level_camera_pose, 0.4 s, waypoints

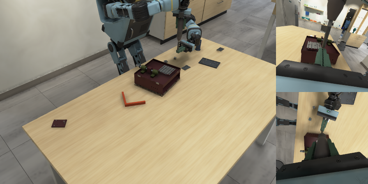R 283 656 1533, 0 100 0, 96 0 -28, 36. L 288 843 1537, -72 8 -69, -69 -1 72, 2. Base. Camera 1768, 0 62 78, 100 0 0
R571664633500600500596500472036 L572711634428508431431499572002 B500500500

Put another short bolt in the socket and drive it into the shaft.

R571667633500600500596500472000 L572711634428508431431499572000
